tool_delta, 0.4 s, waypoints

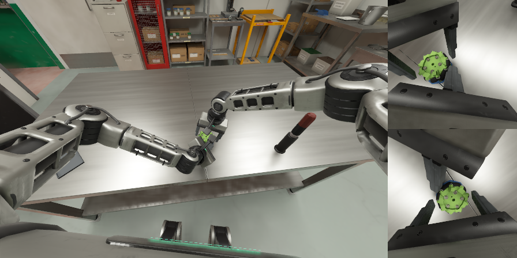R 62 485 363, -17 98 4, -95 -18 25, 88. L 75 503 319, 46 60 65, 52 40 -75, 0. Base. Head 5 50. Camera 524, 0 77 64, 100 0 0

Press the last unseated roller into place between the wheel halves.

R491496499508497524500 L501501501499500500500
